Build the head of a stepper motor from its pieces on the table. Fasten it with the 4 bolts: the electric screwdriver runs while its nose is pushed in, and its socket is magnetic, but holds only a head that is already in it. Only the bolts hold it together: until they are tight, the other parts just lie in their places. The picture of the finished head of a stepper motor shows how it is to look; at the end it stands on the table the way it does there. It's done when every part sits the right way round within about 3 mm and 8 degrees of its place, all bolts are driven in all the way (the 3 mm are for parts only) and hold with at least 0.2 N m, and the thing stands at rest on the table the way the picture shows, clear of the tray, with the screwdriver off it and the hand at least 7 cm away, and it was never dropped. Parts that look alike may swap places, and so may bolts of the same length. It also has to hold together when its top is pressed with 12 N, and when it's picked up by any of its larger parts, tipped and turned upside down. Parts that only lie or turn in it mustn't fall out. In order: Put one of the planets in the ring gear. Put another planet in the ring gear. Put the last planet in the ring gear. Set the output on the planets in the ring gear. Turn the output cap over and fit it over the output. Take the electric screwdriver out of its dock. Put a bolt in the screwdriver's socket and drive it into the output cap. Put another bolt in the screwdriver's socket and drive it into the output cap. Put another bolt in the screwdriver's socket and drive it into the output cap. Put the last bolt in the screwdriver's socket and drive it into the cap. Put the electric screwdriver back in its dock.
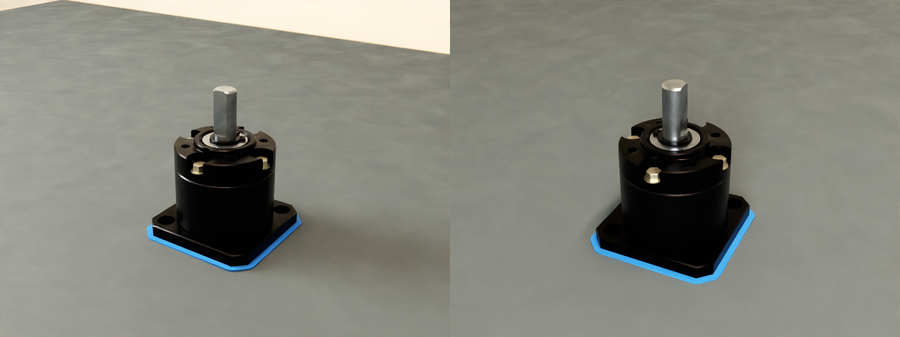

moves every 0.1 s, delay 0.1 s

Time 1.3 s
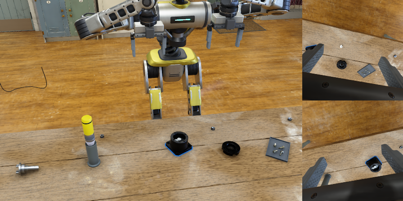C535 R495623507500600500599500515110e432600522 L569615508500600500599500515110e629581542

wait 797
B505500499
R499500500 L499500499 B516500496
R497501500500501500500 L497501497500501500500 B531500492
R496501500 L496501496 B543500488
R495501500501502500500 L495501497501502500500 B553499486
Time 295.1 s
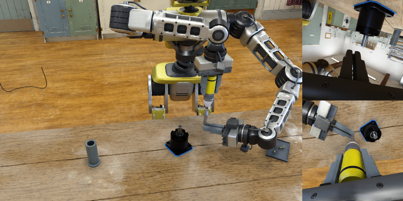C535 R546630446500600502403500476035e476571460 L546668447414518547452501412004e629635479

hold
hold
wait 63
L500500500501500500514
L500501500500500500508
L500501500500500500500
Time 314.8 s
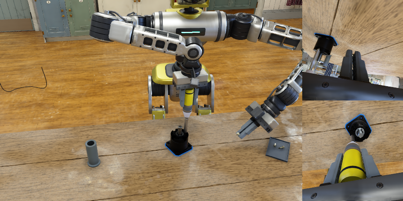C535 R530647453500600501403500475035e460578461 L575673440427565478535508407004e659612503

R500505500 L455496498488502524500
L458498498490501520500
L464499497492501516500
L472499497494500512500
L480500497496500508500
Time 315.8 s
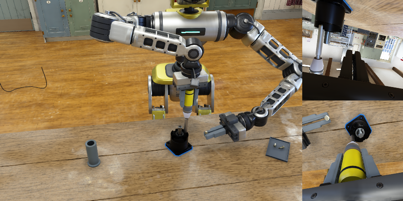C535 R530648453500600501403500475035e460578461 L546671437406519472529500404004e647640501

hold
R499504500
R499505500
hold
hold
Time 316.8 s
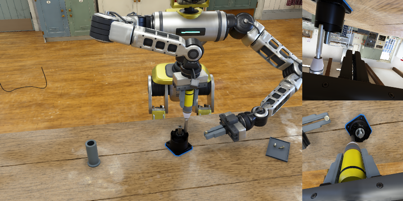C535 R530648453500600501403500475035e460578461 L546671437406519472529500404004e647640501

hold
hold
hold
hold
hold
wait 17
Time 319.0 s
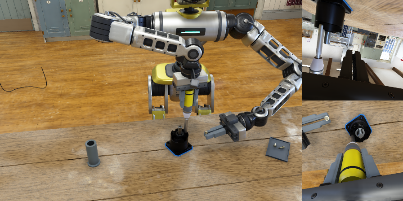C535 R530648453500600501403500475035e460578461 L546671437406519472529500404004e647640501

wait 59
R500503500
R499502500
R500497500
R500491499
R502483498
R506472497e504485503
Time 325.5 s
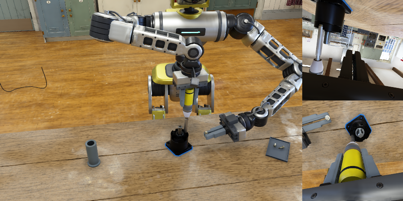C535 R530646453500600502403500475035e460578461 L546671437406519472529500404004e647640501

R513468495
R520467492
R525472490
R527479489
R523489490
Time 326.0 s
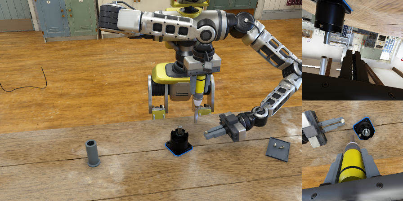C535 R539630449500600502403500475035e467571462 L546671437406519472529500404004e647640501

R518497492
R511501496
R505503499
hold
R500501500500499500500
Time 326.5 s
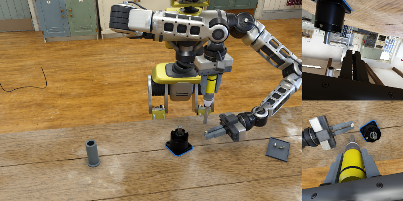C535 R546630446500600501403500475035e476571460 L546671437406519472529500404004e647640501

hold
hold
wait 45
R500499500500503500500 L499500503
R500499500500507500500 L499499507
R500499500500507500500 L500498513
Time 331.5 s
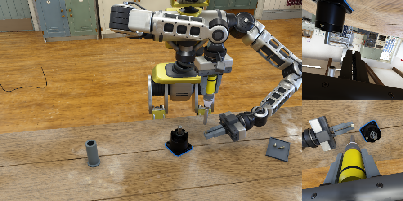C535 R546630446500600501403500478035e476571460 L546671438406519472529500404004e647640502

L500497518
L500498518
L499499514
L500499508
L500499503
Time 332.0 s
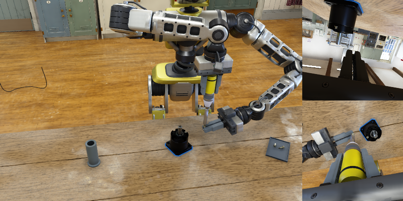C535 R546630446500600501402500482035e476571461 L546670446406520472529500404004e650638506

hold
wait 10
L500499500
L500497501
L500496500
hold
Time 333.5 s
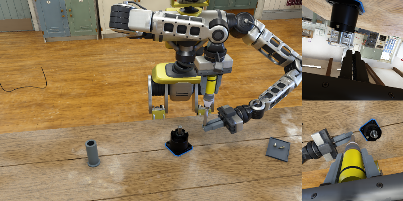C535 R546630446500600501402500482035e476571461 L546669446406519472529500404004e650638506

hold
L501499501
hold
L499499501
L499500500
L500499500
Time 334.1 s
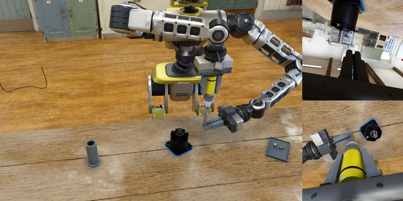C535 R546630446500600502402500482035e476571460 L546668446406519472529500404004e651637506

hold
hold
hold
hold
hold
L500500500
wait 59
L500500500500500500515
L500500500500500500508
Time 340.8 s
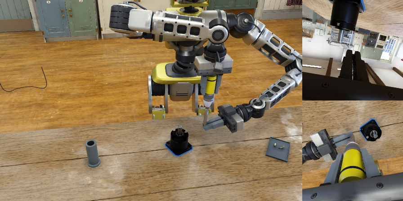C535 R546630446500600502402500482035e476571460 L546668446406519472529500404004e651637506

hold
hold
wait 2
L501500500
L503500501
R498499499 L506500502
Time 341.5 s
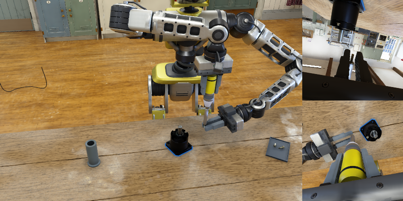C535 R546630446500600501402500482035e476571461 L546668446406519472529500404012e651637506

R494500498 L510499503498500499500
R486501496 L513498504495501497500
R476502493 L517499504491503494500
R467503492 L518500504485506491500
R460505494 L518501503479509487500
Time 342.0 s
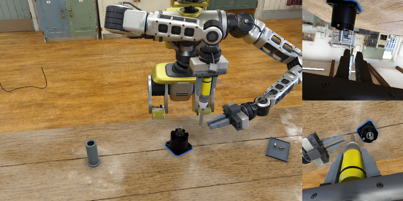C535 R540631444500600501402500482035e471572461 L552668448407522472527492404012e654634510

R459507498 L517502501473511483500
R463509503e466503510 L517502500470513481500
R471511506 L517502501469516481500
R481513507 L517502501469517481500
R489514506 L517503500470518482500
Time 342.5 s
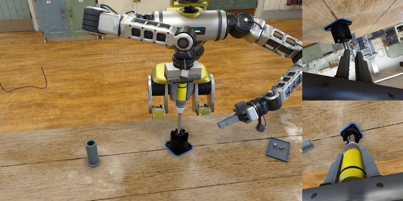C535 R521636444500600501402501482035e453574465 L561669449410538478497443418012e658626511

R495512503 L517503500471520482500
R499509501 L517503500471521482500
R501505500 L517503500471522483500
R501502500 L518502501472524484500
L518502501473525484500
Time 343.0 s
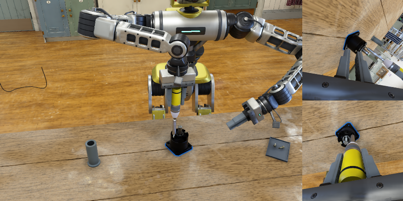C535 R518642445500600501402500482035e450577465 L570670449419556483450419469012e660622512

L518502500474526484500
L517502501475527485500
L518502501476528485500
L518503501477530486500
L518503500479531487500
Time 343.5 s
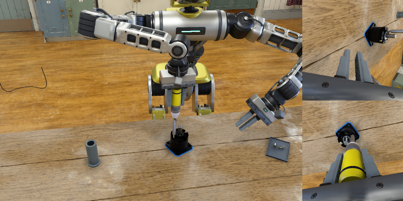C535 R518642445500600501402500482035e450577465 L580672450431572490430438536012e660619512

L517504501480532487500
L517504501480533487500
L517505501481534488500
L517506501483535489500
L517506501484536489500
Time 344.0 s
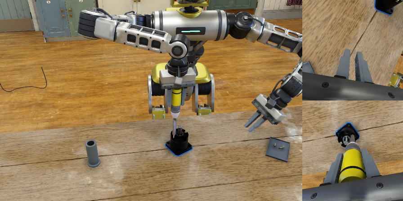C535 R518642445500600501402500482035e450577465 L590674450446584497459477588012e660619510

L517506501485536490500
L517506501487537491500
L518506501489537491500
L518506501490538491500
L518506501491539492500
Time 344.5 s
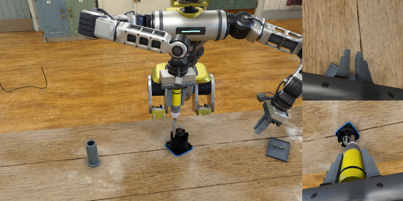C535 R518642445500600501402500482035e450577465 L599677450463593505523504597012e659619508

L518506501492539493500
L518506501494539494500
L518505500495540494500e497497492
L517504500497540494500
L517504501498540495500
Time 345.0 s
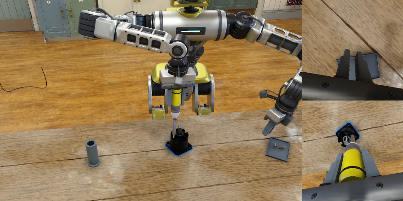C535 R518642445500600501402500482035e450577465 L609680450481598512582509556012e658619505

L517506501500540496500
L518506501501538496500
L516507500502534496500
L513511501502529497500
L509513500502522498500
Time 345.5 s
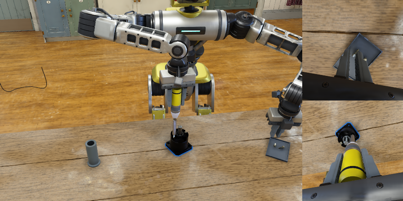C535 R518642445500600501402500482035e450577465 L618683451500598518599502490012e656619501

L506513501502514499500
L503511500501507499500
L502509500
L501506500
L500502500
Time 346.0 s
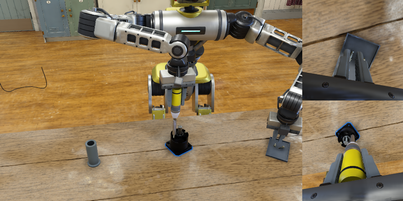C535 R518642445500600501402500482035e450577465 L620689451507598520594500467012e655621500

hold
hold
hold
hold
hold
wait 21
